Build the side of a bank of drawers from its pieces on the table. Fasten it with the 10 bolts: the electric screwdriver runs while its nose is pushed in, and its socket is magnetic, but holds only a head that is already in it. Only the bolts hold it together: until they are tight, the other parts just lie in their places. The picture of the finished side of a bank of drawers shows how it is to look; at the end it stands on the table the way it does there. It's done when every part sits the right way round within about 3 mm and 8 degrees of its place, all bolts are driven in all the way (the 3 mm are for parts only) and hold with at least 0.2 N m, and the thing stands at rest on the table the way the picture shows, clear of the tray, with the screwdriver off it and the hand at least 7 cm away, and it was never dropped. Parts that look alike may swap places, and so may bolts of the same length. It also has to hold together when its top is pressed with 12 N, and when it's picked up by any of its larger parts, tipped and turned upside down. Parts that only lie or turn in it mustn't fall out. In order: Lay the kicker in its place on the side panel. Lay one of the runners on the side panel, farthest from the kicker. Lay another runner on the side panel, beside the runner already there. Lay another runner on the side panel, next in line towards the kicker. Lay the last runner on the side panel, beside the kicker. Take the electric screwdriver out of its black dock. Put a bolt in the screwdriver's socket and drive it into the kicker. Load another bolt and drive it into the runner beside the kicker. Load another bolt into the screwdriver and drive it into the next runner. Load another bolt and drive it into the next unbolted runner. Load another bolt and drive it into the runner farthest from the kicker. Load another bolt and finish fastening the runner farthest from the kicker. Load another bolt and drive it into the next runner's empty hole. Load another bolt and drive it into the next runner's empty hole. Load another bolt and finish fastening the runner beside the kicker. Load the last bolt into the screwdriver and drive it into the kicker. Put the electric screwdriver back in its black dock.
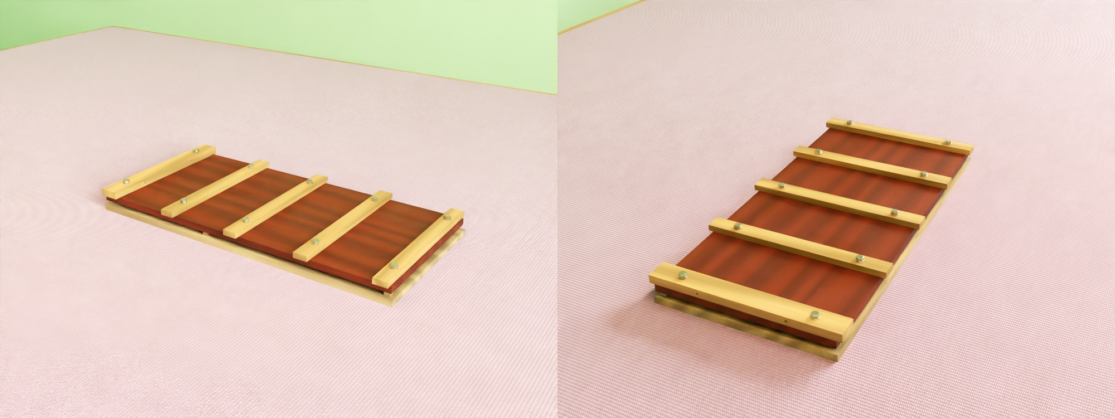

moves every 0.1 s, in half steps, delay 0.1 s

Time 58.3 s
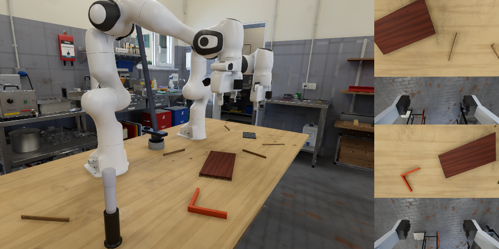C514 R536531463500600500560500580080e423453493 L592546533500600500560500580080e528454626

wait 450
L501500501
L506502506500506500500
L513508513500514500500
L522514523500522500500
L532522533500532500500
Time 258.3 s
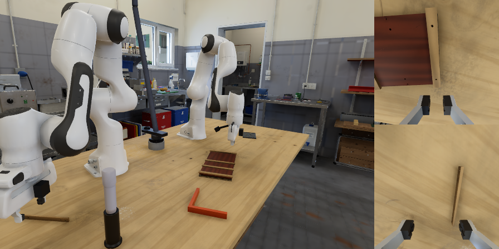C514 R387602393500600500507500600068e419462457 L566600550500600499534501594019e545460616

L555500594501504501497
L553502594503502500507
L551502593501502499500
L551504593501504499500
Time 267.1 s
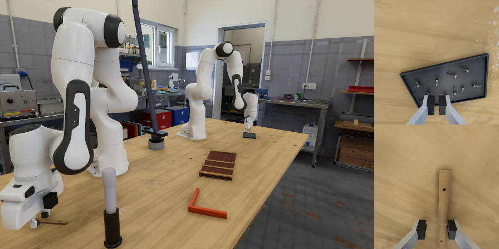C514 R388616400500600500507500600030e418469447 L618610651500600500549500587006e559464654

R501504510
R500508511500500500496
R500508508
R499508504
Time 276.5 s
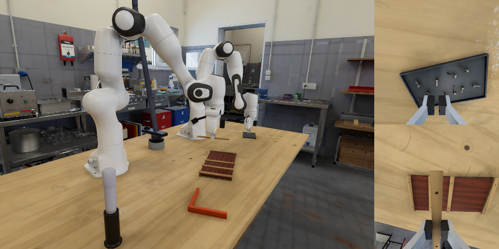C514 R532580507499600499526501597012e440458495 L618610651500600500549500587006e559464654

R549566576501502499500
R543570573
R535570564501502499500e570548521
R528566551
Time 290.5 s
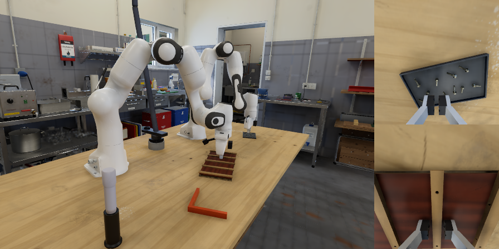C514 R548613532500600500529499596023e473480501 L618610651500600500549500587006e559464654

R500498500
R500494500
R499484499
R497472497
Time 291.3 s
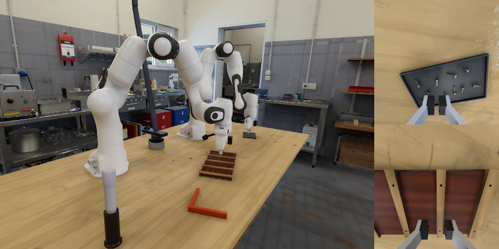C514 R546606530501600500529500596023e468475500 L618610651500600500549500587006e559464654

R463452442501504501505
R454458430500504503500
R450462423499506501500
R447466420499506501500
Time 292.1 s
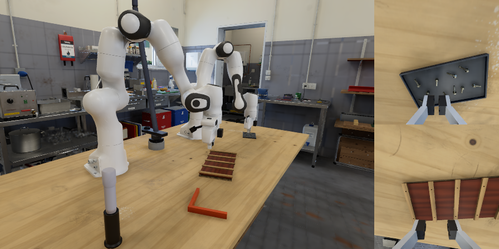C514 R527588501500600500536500593032e442458494 L618610651500600500549500587006e559464654

R444468412499506501505
R446468413500506503500
R447468415500506503500
R449468413499506501500
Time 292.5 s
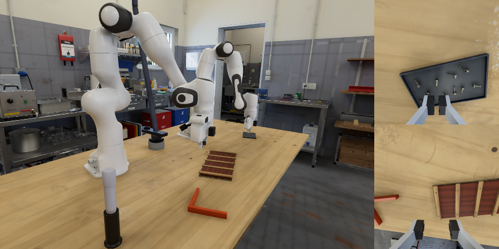C514 R515582483501600500539499592037e428454495 L618610651500600500549500587006e559464654

R447470415499506501504
R446472419499508501500
R446470419500508500500
R443468416500506500500
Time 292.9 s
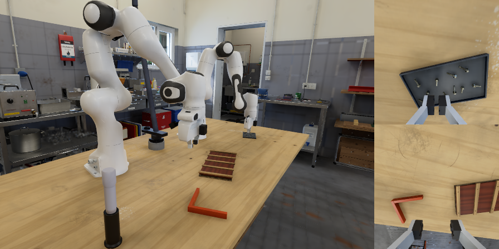C514 R504575465501600500544500590041e416453496 L618610651500600500549500587006e559464654

R443468413499506501505
R443470413499506501500
R446474413500506503500
R446476413500506503500
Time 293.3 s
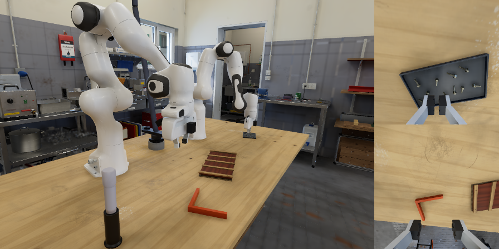C514 R492569447501600500547499588046e406453498 L618610651500600500549500587006e559464654

R443478413499506501504
R442478412499508501500
R442478412499508501500
R442480412499506501500
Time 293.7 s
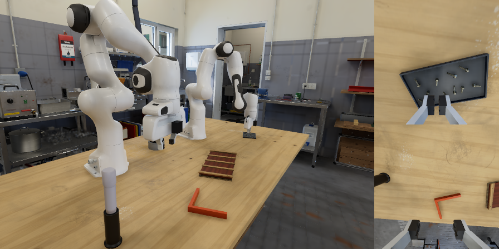C514 R480564429500600501551499586050e403453498 L618610651500600500549500587006e559464654

R444480412499506501504
R444482414499506501500
R444484414499506501500
R444484412499506501500
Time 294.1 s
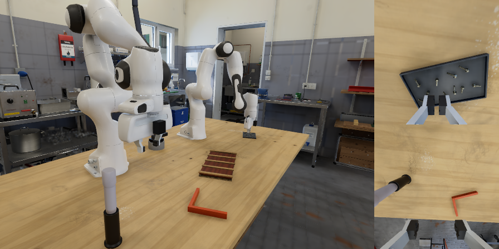C514 R468559411500600500555500584054e404453495 L618610651500600500549500587006e559464654

R446484413500506500506
R447486420500506500500
R454490433499506501500
R465490444
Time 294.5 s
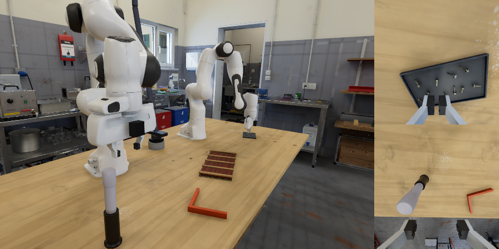C514 R456556393501600501558499582060e408453489 L618610651500600500549500587006e559464654

R475492457499504501500
R482496473
R489500486
R496500493
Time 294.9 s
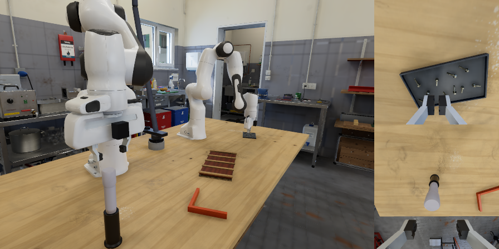C514 R450555384500600500560500580060e410453485 L618610651500600500549500587006e559464654

hold
hold
hold
hold
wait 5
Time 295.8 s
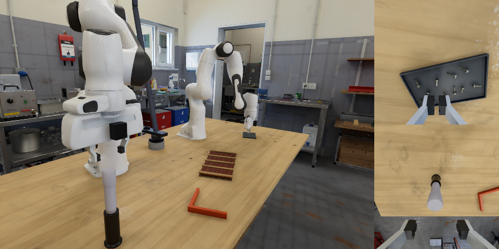C514 R449555383500600500560500580060e410453484 L618610651500600500549500587006e559464654

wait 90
R499506501 L500506500
R497516500500500500492 L500514500
R494532500 L497522500
R494542500 L497524500
R496548501 L499522501
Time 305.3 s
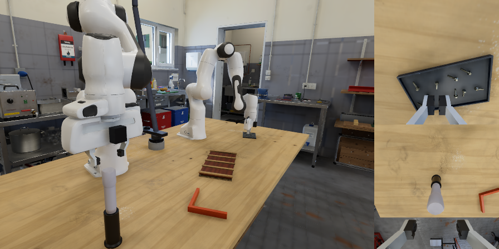C514 R449558383500600500560500580056e412454483 L618613651500600500549500587006e561466655

R497548500 L500516500
R499542501 L501510499
R499534501 L500506500
R500522500 L501504501
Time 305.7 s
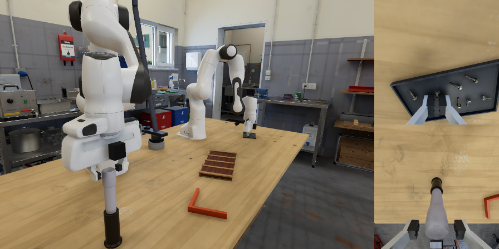C514 R448568383500600500560500580052e415454478 L617616651500600500549500587006e565468655

R500514500499500499460
R501506499499500499460 L500502500
R500504500500500500460 L500502500
R500500500500500500460 L500504500
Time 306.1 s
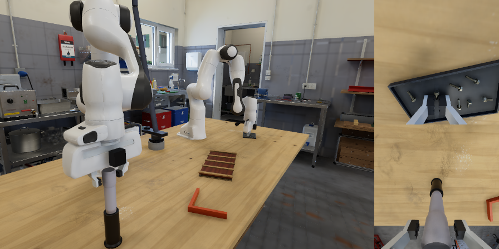C514 R448571383500600500560500580046e417455477 L618617651500600500549500587006e566469655

R500500500500500500490 L500504500
R500500500500500500490
R500500500500500500490 L500506500
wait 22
L500502500
L500502500500500500494
hold
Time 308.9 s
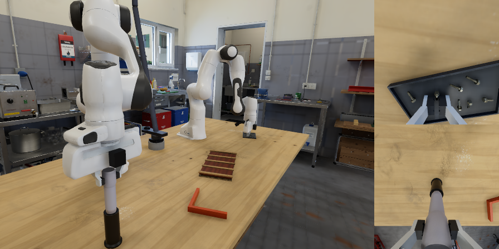C514 R448572383500600500560500580034e417455477 L618617651500600500549500587006e566469655

hold
hold
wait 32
R500498500 L499500501
R500494500 L499496499
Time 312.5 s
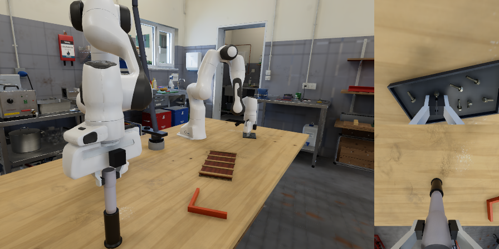C514 R448572383500600500560500580034e417455477 L618617651500600500549500587002e566469655

R500486500 L499488499
R500472500 L499476496499498501500
R500460500 L497466489496494504500
R501448499 L492456474491488506500
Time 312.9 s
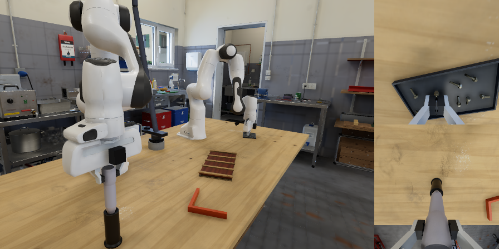C514 R448569383500600500560500580034e416455478 L617615650500600500548501588002e563467655

R501440499 L485452462487484507500
R500430500 L478450446481476513500
R500424503 L471452430479470518500
R507426510 L468456416476466524500
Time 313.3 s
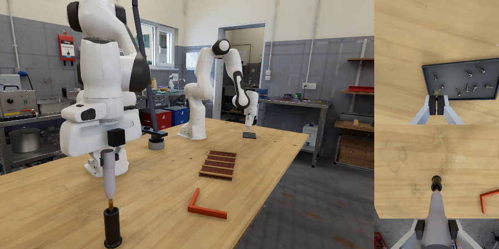C514 R448557383500600500560500580034e411453484 L614605643495599490536511593002e553461653

R517434520 L463462405471462528500
R531446534 L464466401471460531500
R539458549 L464468401473462532500
R547472563 L466468399473464535500
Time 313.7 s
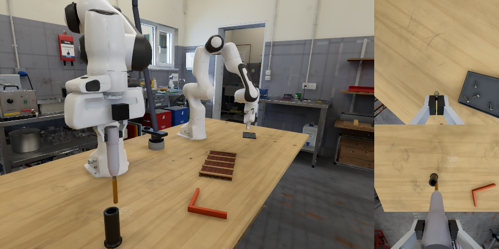C514 R451543387500600500560500580034e405453492 L607597624483593468505533594002e544457643

R556480571 L467470398474464536500
R566486579 L464474398475466541500
R571488581 L462478398477466542500e514504509
R570490583 L460484396478468544500
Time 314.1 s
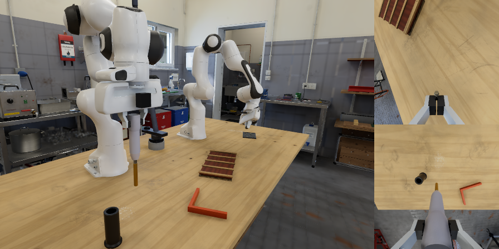C514 R463539402500600499560500580034e400454499 L599591602471579446469545584002e542456638

R568490581 L459486395477470545500
R567490580 L459490395478474546500
R567492583 L459492395480476548500
R568494584 L459496398480478551500e581544552
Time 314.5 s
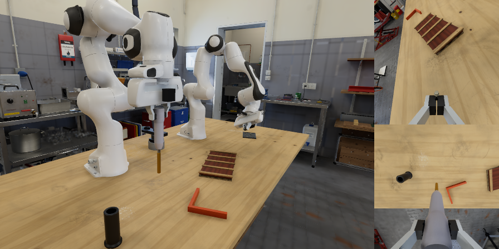C514 R478537420500600499560501580034e397454504 L591588580463559428438541567002e549458643

R571494584 L460498399481480552500
R571492584 L462500401484484549500
R568492584 L460502405487486547500e587572521
R567492583 L464506415490490541500
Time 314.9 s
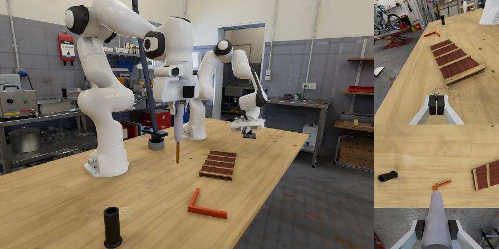C514 R492536438500600499560501580034e398455506 L582587558456534417417522552002e567469652

R567492583 L468506425491492534500
R566494581 L474506439493494524500
R566496581 L479506456496496516500
R568498581 L486504472497498508500
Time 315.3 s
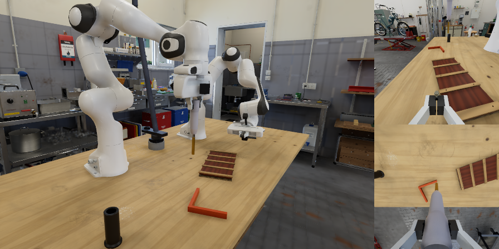C514 R506535456500600499560501580034e401454505 L576587542456516412411503545002e581482652

R571496581 L492502483
R570496583
R568494584
R568494584
